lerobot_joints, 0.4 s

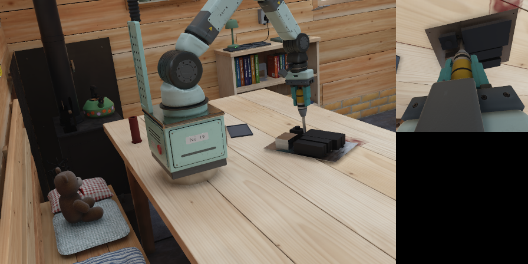R joints -3 40 2 107 -11 33 -12, 476 -2 163, 2 -7 -100, 44 -90 7, 35. Camera -417 -1296 622, 32 89 -33, 92 -37 -11
{"j1.pos": -3.5, "j2.pos": 40.0, "j3.pos": 2.5, "j4.pos": 106.7, "j5.pos": -10.9, "j6.pos": 32.9, "j7.pos": -11.8, "grip.pos": 38}

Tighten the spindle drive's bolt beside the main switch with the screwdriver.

{"j1.pos": -3.5, "j2.pos": 40.4, "j3.pos": 2.4, "j4.pos": 106.7, "j5.pos": -10.9, "j6.pos": 32.5, "j7.pos": -11.8, "grip.pos": 0}
